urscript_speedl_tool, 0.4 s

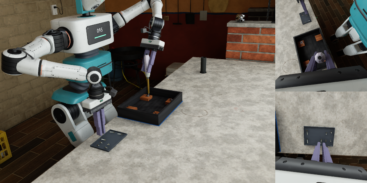R -192 592 1017, 0 100 0, -57 0 -82, 10. L 22 443 1400, -29 90 -32, -74 0 67, 28. Base. Camera 637, -2 38 93, 100 5 0

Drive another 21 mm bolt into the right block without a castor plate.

speedl(in_tool([0.000, 0.000, 0.000, 0.00, 0.00, 0.00]), a=5) # right
rq_move(235) # right
speedl(in_tool([-0.005, 0.003, 0.006, 0.00, 0.00, 0.00]), a=5) # left
rq_move(255) # left
set_base([0.000, 0.000, 0.000])
